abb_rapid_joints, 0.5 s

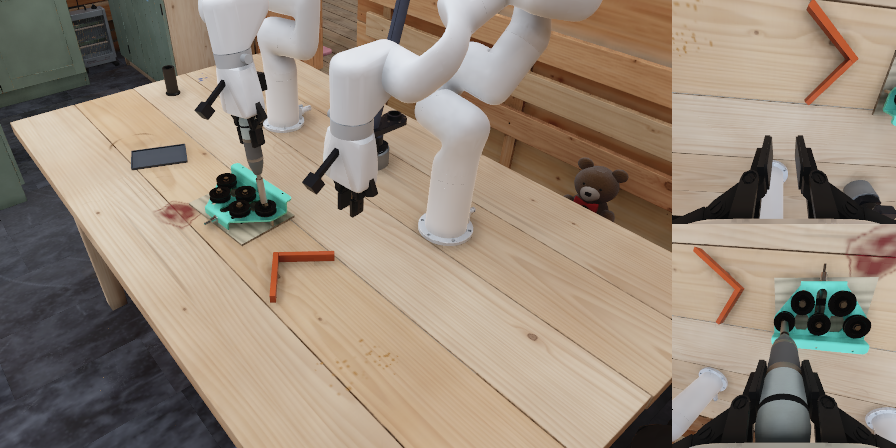R joints 19 -6 26 126 14 54 31, 369 17 222, -2 18 -98, 9 -98 -18, 36. L joints 12 -39 -6 157 -4 63 14, 329 305 190, -1 0 -100, 9 -100 0, 24. Camera 890 962 810, -49 -61 -62, -78 62 0
T_ROB_R: MoveAbsJ [18.5,-5.8,25.7,125.7,13.6,53.7,31.4], vmax, fine, tool0;
T_ROB_R: g_MoveTo 35.9;
T_ROB_L: MoveAbsJ [11.6,-39.3,-5.9,156.9,-4.1,62.5,14.1], vmax, fine, tool0;
T_ROB_L: g_MoveTo 24.5;

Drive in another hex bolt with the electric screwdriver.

T_ROB_R: MoveAbsJ [18.7,-5.3,25.9,125.5,13.4,53.3,31.8], vmax, fine, tool0;
T_ROB_R: g_MoveTo 0.2;
